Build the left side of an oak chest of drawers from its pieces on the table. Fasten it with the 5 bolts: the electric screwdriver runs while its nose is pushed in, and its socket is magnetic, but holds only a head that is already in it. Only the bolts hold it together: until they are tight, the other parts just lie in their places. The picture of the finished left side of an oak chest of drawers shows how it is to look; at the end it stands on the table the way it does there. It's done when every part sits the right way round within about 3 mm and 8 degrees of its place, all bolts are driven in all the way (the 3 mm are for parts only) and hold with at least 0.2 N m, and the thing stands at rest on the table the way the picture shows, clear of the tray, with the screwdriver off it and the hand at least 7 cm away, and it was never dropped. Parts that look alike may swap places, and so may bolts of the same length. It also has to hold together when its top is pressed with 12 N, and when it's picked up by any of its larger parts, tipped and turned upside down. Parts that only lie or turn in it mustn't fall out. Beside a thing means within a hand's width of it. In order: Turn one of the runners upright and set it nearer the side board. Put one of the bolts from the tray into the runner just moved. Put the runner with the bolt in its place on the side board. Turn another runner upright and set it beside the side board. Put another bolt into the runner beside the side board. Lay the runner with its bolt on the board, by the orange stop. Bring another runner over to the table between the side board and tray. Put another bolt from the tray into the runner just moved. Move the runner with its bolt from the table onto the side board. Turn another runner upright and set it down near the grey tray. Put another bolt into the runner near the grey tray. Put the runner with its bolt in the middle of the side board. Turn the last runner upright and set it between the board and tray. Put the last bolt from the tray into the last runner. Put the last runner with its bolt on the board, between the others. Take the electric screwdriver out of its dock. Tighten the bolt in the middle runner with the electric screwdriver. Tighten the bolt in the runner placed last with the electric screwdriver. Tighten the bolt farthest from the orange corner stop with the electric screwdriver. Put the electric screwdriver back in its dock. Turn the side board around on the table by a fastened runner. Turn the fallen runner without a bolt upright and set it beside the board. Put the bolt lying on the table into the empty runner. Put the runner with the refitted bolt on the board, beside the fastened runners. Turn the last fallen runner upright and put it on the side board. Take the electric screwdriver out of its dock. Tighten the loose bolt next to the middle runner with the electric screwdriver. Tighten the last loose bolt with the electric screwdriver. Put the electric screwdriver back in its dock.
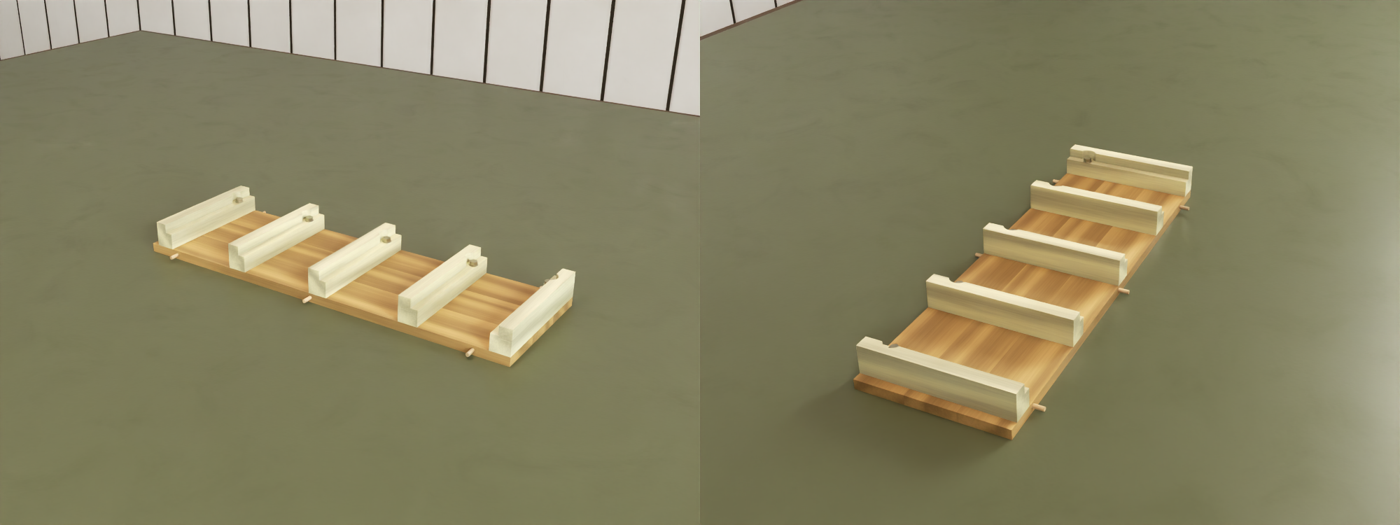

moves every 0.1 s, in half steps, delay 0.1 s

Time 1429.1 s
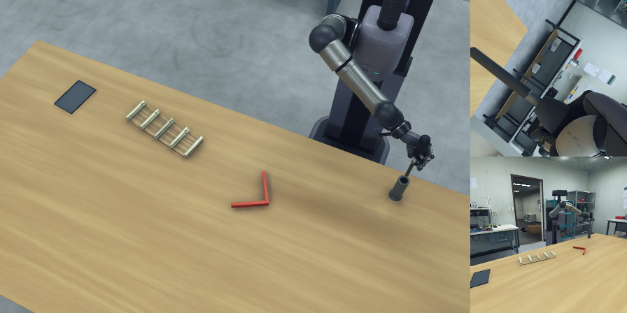C557 R635819448507537407599507510000t511539600i518536603m504529597r491534566e563769533

hold
hold
hold
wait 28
R504508505
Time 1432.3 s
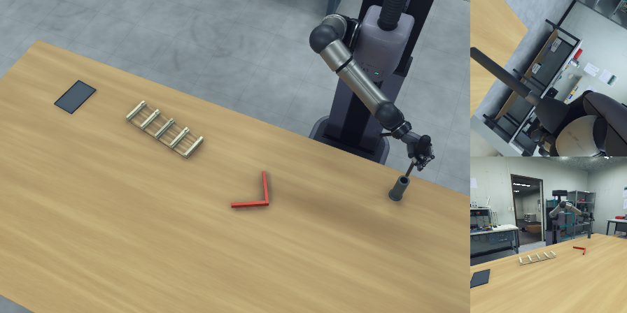C557 R636820448507537407599507510000t511539600i518536603m504529597r491534566e563769533

R505518506
R505530506
R503532502
R503532502
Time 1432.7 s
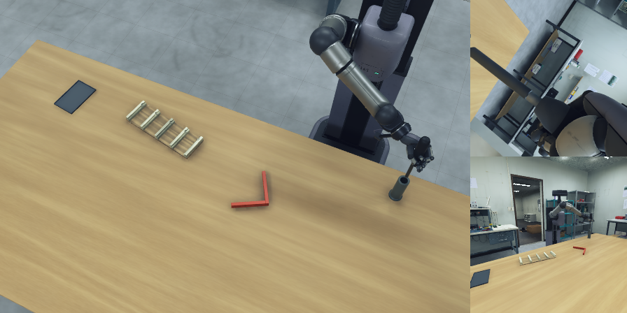C557 R636824448507537407599507510000t511539600i518536603m504529597r491534566e563771532

R502528501
R500522503
R500518503
R500518503
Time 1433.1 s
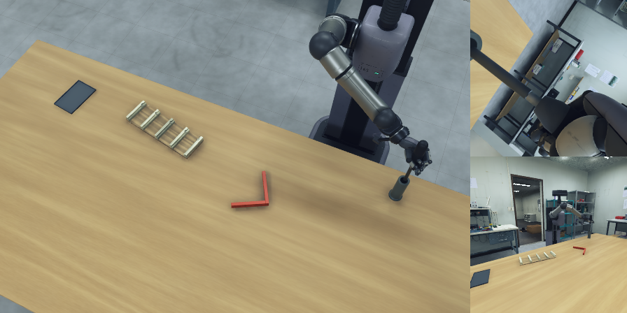C557 R636828449507537407599507510000t511539600i518536603m504529597r491534566e562773530

R502518501
R502514501
hold
hold
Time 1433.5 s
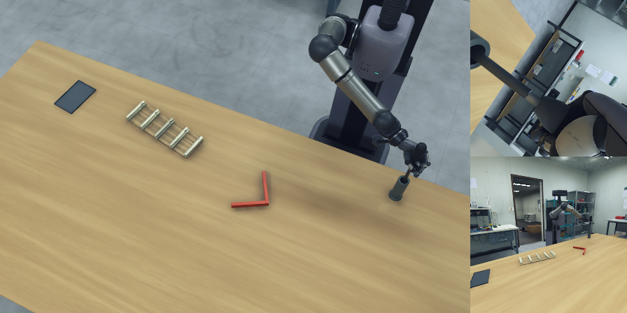C557 R636831448507537407599507510000t511539600i518536603m504529597r491534566e562775529

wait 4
R502506501
R500520503
R500540503
R500556503
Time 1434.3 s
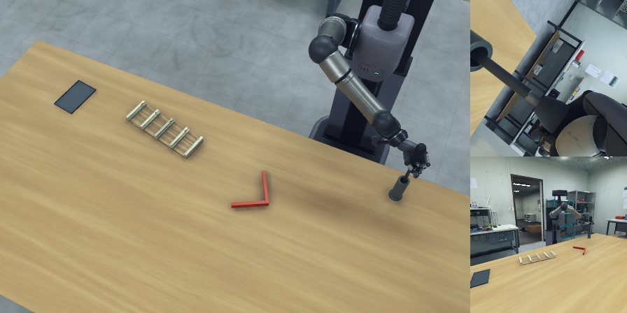C557 R636833448507537407599507510000t511539600i518536603m504529597r491534566e562777528

R500568503
R500572503
R500568503e496556479
R500562503
